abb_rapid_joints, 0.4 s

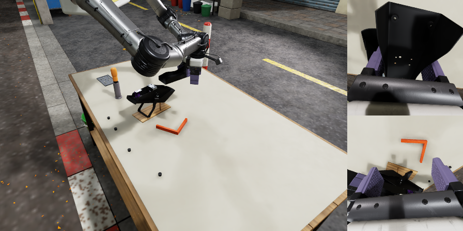R joints 51 19 -81 93 53 -87 72, 448 -26 299, 0 0 -100, 0 -100 0, 94. L joints 27 33 -65 106 38 -88 111, 369 139 239, 0 0 -100, 75 -67 0, 66. Torso joints 637. Base. Camera 541 -976 788, -16 78 -61, 98 21 0
T_ROB_R: MoveAbsJ [51.0,18.9,-81.4,93.1,53.1,-86.9,72.4], vmax, fine, tool0;
T_ROB_R: g_MoveTo 94.0;
T_ROB_L: MoveAbsJ [27.1,33.4,-65.5,106.4,38.2,-88.0,110.6], vmax, fine, tool0;
T_ROB_L: g_MoveTo 66.4;
Set_torso [636.6];
Set_base [0.0,0.0,0.0];

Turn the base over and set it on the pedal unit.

T_ROB_R: MoveAbsJ [50.6,23.7,-79.7,98.7,55.4,-81.5,64.4], vmax, fine, tool0;
T_ROB_R: g_MoveTo 90.0;
T_ROB_L: MoveAbsJ [26.0,34.7,-66.9,112.9,30.0,-84.6,111.2], vmax, fine, tool0;
T_ROB_L: g_MoveTo 56.4;
